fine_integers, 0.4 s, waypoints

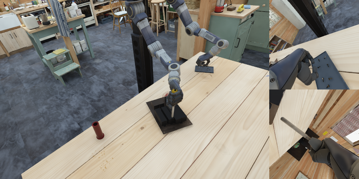R 635 -545 987, -1 -99 -11, 99 0 -15, 0, tips 36 65 102, 19 35 71, 5 34 70, -9 30 66, -21 29 64. L 442 153 798, 0 0 -100, 86 52 0, 3, tips 17 -34 106, 18 -60 108, 7 -43 74, -10 -40 66, -21 -39 60. Base. Camera 1006 -996 1562, -63 46 -62, 66 74 -12
63454,-54539,98652,12154,14011,-12721,0,3621,6535,10161,1950,3546,7124,543,3400,7046,-884,2989,6562,-2119,2922,6375,44192,15294,79827,15427,27317,-38,302,1721,-3376,10643,1800,-6034,10809,652,-4323,7398,-995,-4042,6602,-2134,-3931,5952,0,0,0

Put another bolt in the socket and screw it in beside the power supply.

63407,-54466,98690,12171,13980,-12711,0,3334,6935,9875,2149,4244,5324,632,4300,5854,-974,4282,5705,-2101,3928,4779,44325,15443,76227,15402,27281,-23,291,1722,-3349,10648,1785,-6073,10788,570,-4403,7419,-996,-3974,6593,-2117,-3941,5954,-9,-12,-1
